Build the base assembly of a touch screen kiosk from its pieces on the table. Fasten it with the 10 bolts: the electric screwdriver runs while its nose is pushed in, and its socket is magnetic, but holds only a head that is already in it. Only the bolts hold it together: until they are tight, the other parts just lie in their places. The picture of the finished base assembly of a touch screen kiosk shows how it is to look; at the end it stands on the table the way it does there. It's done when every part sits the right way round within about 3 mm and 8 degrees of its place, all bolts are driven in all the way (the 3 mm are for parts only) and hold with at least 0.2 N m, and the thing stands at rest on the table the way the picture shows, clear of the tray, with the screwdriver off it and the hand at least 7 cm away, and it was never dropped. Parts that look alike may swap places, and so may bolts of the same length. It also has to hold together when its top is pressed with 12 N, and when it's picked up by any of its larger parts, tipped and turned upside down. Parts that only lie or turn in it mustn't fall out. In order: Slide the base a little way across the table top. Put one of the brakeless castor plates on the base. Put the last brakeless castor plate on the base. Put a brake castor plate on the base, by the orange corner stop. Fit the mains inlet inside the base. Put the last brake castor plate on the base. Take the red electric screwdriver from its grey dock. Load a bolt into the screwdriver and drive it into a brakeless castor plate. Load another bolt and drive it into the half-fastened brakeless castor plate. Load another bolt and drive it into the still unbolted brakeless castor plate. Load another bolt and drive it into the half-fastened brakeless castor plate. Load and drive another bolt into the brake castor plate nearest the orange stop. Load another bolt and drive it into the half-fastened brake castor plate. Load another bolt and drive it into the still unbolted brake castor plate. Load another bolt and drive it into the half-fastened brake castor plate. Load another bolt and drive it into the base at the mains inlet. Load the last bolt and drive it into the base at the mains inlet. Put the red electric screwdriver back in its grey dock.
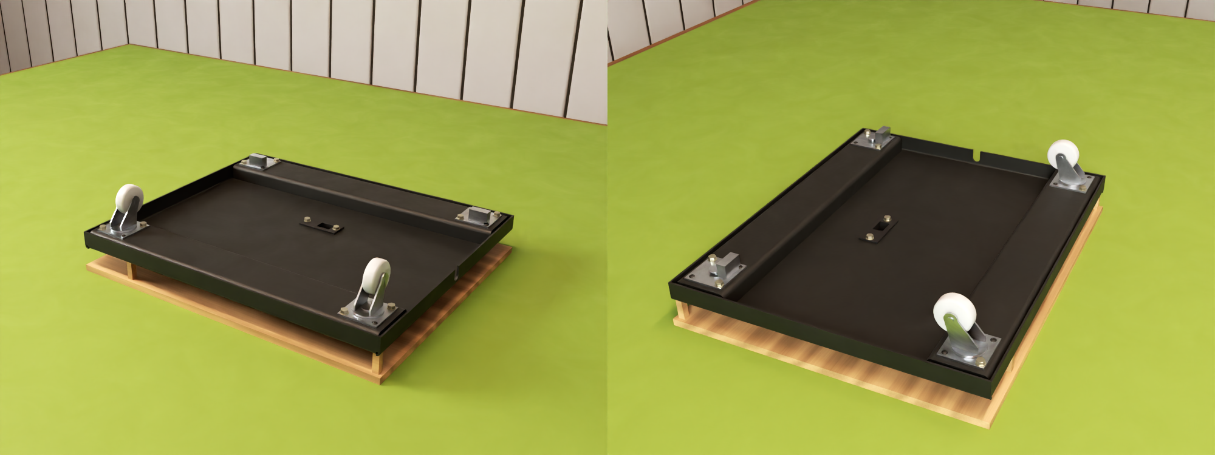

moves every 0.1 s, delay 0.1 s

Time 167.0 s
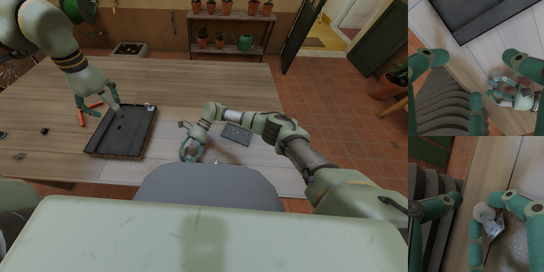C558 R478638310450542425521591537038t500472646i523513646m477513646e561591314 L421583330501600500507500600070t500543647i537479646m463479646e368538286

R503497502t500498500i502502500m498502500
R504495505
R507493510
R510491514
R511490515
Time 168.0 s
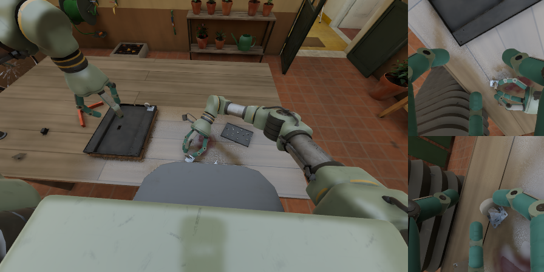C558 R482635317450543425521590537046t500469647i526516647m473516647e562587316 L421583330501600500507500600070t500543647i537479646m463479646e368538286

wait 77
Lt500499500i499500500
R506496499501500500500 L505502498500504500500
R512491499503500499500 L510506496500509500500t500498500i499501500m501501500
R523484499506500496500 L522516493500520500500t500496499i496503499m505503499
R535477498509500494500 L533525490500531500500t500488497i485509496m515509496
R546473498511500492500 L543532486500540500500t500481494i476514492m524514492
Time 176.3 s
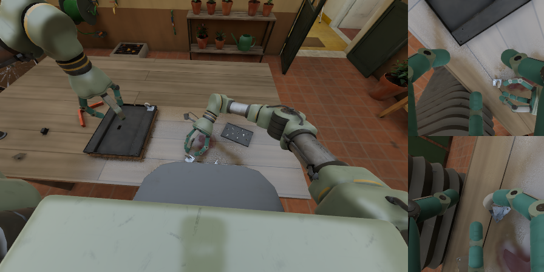C558 R487632317451547426523588540046t500469647i526516647m473516647e570584316 L425587329501600500520500598064t500540646i535480646m466480646e369539289

R552471498513500492500 L548535484500545500500t500475492i470517487m530517487
R555471497513500491500 L549536483500547500500t500482495i480511492m520511492
R557471496514500491500 L549536483500548499500t500509505i511494507m489493507
R559472496514500490500 L549538483500548499500t500514508m481489511
R560472496514499490500 L550540483500548499500t500511506i515491509m485491509
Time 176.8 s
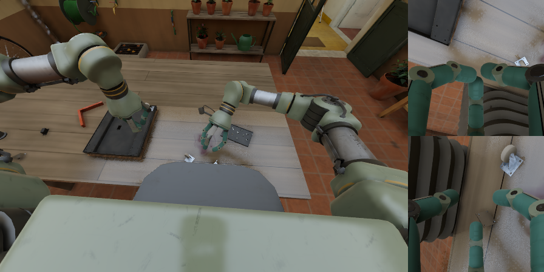C558 R508621317457565437533576556046t500469647i526516647m473516647e593570313 L444602323500600499575500566020t500522643i514492641m487492641e379545302

R559472496514499490500 L550540483500548499500
R557471496514499490500 L550538484500548499500t500507501i500500501m500501501
R556471496514500490500 L550537485500548499500t500531500i499501500m501501500
R556472497513500490500 L551538485501548499500t500522500
R556473497513500490500 L550538485501547499500t500505499
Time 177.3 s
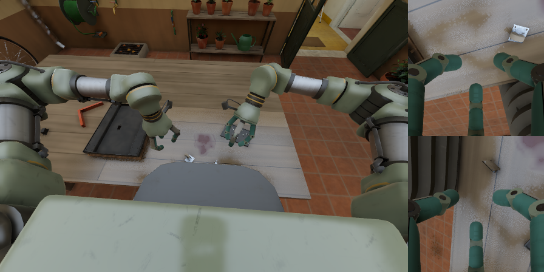C558 R532610317468582453543557570046t500469647i526516647m473516647e611554304 L464618317500600498600500503050t500545648i523487647m477487647e397552317

R556473497513500490500 L548537485501545499500t500489499
R556473498514500490500 L539530487500538500500t500489499
R556472498514500490500 L529522490500529500500t500487499
R556472498514499490500 L517513494500518500500t500487500
R555472498514499490500 L508506497t500488500
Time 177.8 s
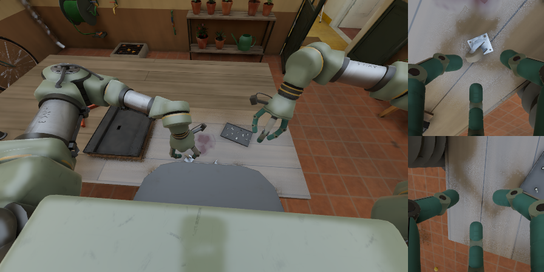C558 R554601317478592468549538578046t500469647i526516647m473516647e623543293 L480631312499600499588500452046t500538647i523487647m477487647e413557325

R555472498514499490500 L502501498t500497499i494503498m506504498
R555473497514500490500 Lt500491496i484509493m516509493
R554473497514500490500 Lt500486493i478513488m522513488
R551474497513500490500 Lt500488496i485509492m515509492
R543477497511500491500 Lt500504503i512493505m488493505
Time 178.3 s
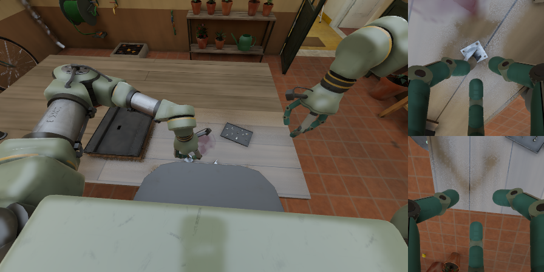C558 R578590317491599488552515584046t500469647i526516647m473516647e634535276 L482633312500600499584500445015t500522643i510494641m490494641e416558326

R532482497508500493500
R520488498505500496500 Li515490507m485490507
hold
R502497499501500499500
hold
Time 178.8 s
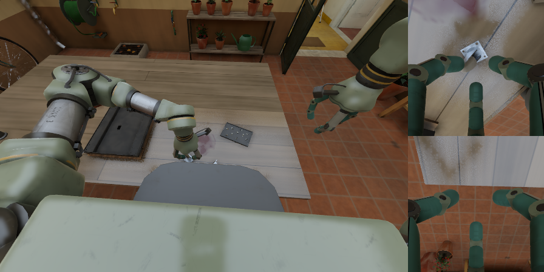C558 R591584317499600500553501585046t500469647i526516647m473516647e638533266 L482633312500600499584500445035t500526646i522487646m478488646e416558326

R499498499
R499498499
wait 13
L499500499
L499504499
L500510500
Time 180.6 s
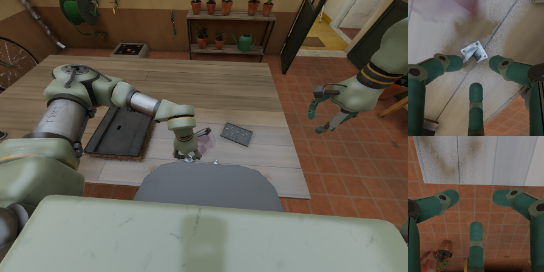C558 R591584317500600500553500585046t500469647i526516647m473516647e638533265 L482633312500600499584500445036t500526646i523487646m478487646e416558326

L500516500500501500500
L500520501
L499519500
L499516500
L499510499
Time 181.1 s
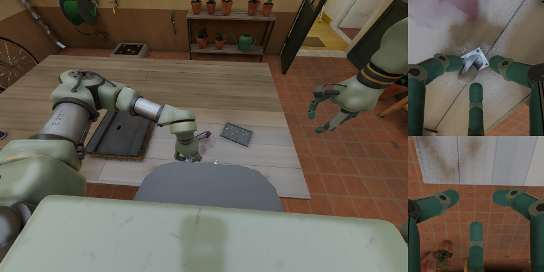C558 R591584317500600500553500585046t500469647i526516647m473516647e638533265 L482639312500600499583500445036t500526646i523487646m478487646e416562326

L500505499
hold
L499500499
Lt500499500i499501500m501501500
Lt500496500i496502500m504502500
hold
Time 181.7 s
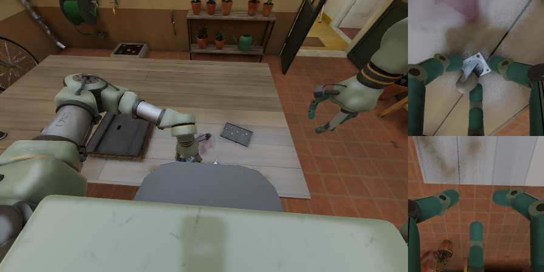C558 R591584317500600500553500585046t500469647i526516647m473516647e638533265 L483642312500600499583500445035t500526646i522487646m478487646e416565325

Lt500496500i496502500m504502500
Lt500496500i496502500m504502500
Lt500499500i498502499m503502499
Lt500495498i493504497m507504497
Lt500494497i492505496m508505496
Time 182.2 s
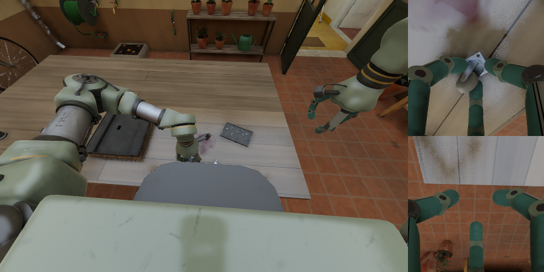C558 R591584317500600500553500585046t500469647i526516647m473516647e638533265 L482642312500600499583500445024t500520646i517490646m483490647e416565325

Lt500494498i493504497m507504497
hold
Lt500500501i496501499m504501499
hold
Lt500501500m505501498
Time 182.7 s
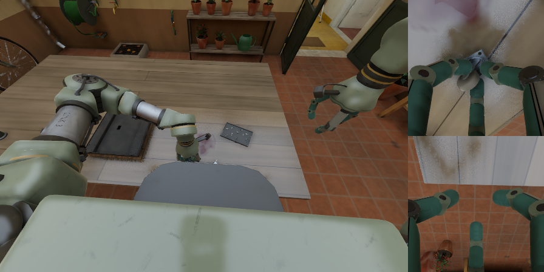C558 R591584317500600500553500585046t500469647i526516647m473516647e638533265 L482642312500600499583500445014t500514644i514494644m486494645e416565325

Lt500499499i495501498
hold
hold
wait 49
L499496499
L499494499
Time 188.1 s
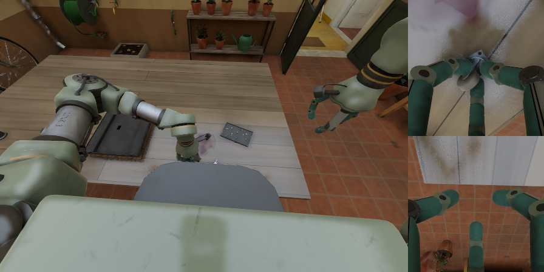C558 R591584317500600500553500585046t500469647i526516647m473516647e638533265 L482642312500600499583500445014t500514644i514494645m486494645e416565325

L499487499
L499480500
L500476500
L500478500
L500484499
